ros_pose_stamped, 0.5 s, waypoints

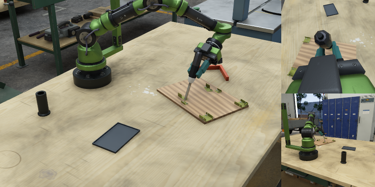R 450 106 877, -11 -83 -55, -99 6 10, 28. Camera 1064 -1059 1503, -53 70 -48, 80 59 -2
pose: {position: {x: 0.4505, y: 0.1063, z: 0.8774}, orientation: {x: 0.620, y: -0.626, z: 0.288, w: 0.375}}
gripper: {position: 0.0277}

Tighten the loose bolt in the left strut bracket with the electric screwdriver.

pose: {position: {x: 0.4554, y: 0.1199, z: 0.8734}, orientation: {x: 0.605, y: -0.596, z: 0.312, w: 0.426}}
gripper: {position: 0.0001}
